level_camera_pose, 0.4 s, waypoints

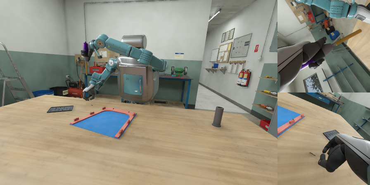R -380 323 966, 21 96 -21, -67 -2 -74, 0, tips 17 36 106, 18 57 108, 6 43 74. L -423 -28 909, -92 36 -18, 17 -3 -98, 0, tips 66 -95 79, 21 -30 77, 5 -27 63. Base. Camera 353, 1 24 97, 100 -4 0
R405581491521596479433498426000t500500500i500500500m500500500 L394493477408536482517497402000t500500500i500500500m500500500 B500500500

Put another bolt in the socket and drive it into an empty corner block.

R411588486520596480434498425000t500501501i500500501 L394493477408536483517497402000t499500501i500499493m500495495
